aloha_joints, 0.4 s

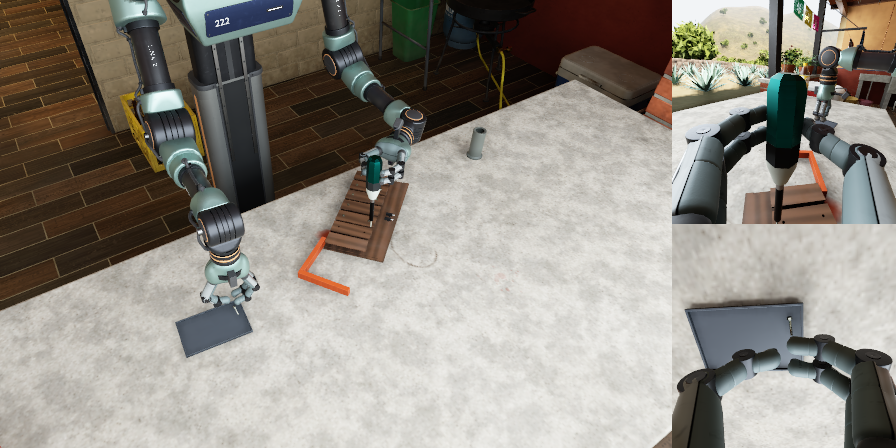R joints 28 8 64 4 -94 -86, 559 -315 55, -3 -5 -100, 14 99 -6, 5, tips 0 -12 130, 12 11 131, -12 11 131. L joints -2 9 87 105 -61 -7, 520 92 204, 50 -87 5, -87 -50 1, 27, tips 0 23 145, 12 -21 147, -12 -21 146. Torso joints 781. Base. Camera 1252 -496 964, -59 39 -70, 55 84 0
[-0.034, 0.154, 1.512, 1.831, -1.065, -0.129, 0.21, 0.000, 0.023, 0.145, 0.012, -0.021, 0.147, -0.012, -0.021, 0.146, 0.493, 0.134, 1.124, 0.064, -1.641, -1.496, 0.04, 0.000, -0.012, 0.130, 0.012, 0.011, 0.131, -0.012, 0.011, 0.131, 0.781, 0.000, 0.000, 0.000]

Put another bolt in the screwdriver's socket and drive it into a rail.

[-0.033, 0.132, 1.504, 1.813, -1.066, -0.137, 0.10, 0.000, -0.005, 0.133, 0.012, 0.001, 0.138, -0.012, 0.000, 0.137, 0.492, 0.134, 1.125, 0.064, -1.641, -1.496, 0.04, 0.000, -0.012, 0.130, 0.012, 0.011, 0.131, -0.012, 0.010, 0.131, 0.781, 0.000, 0.000, 0.000]
